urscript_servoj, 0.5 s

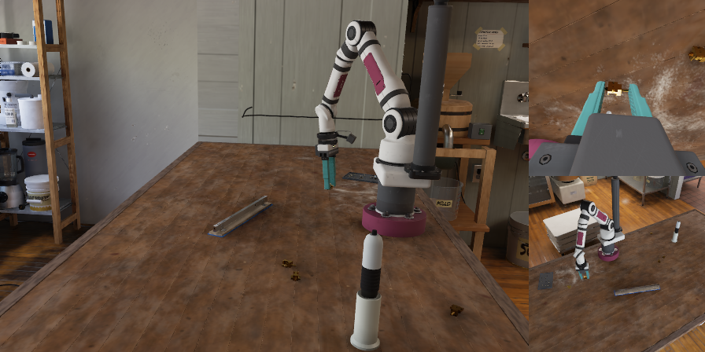R joints 57 35 119 -16 37 -34, 165 -274 39, -11 6 -99, -45 -89 0, 34. Camera 251 1308 470, 8 -96 -25, -100 -9 2
servoj([0.9873, 0.6085, 2.0832, -0.2747, 0.6405, -0.5949])
rq_move(147)

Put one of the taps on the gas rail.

servoj([0.9664, 0.7847, 1.7883, -0.2395, 1.1658, -0.2287])
rq_move(255)
